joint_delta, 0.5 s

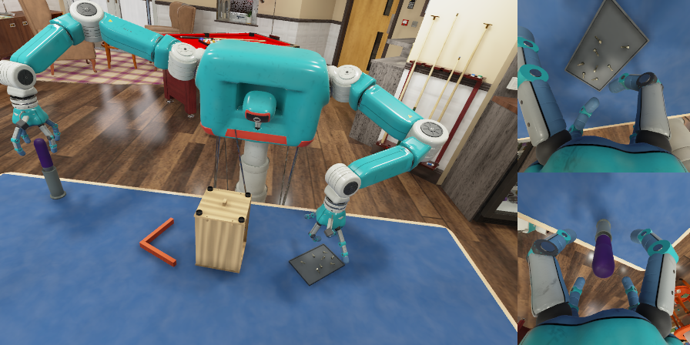R joints 66 111 -93 91 111 -64 94, 304 -661 202, 0 0 -100, -28 -96 0, 95, tips 0 -55 123, 55 0 123, 0 53 123, -55 0 123. L joints 60 56 -75 107 -106 77 5, 419 246 84, 0 0 -100, 52 -85 0, 24, tips 0 18 111, 96 0 108, 0 -19 111, -92 0 112. Torso joints 474. Base. Camera 1038 39 695, -83 -1 -55, -9 99 11

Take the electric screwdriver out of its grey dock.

R450456471484512584494474t500513500i486500500m500486500r514500500 L500500500500500500500501t500500500i499500501m500500500r496500496 B500500500
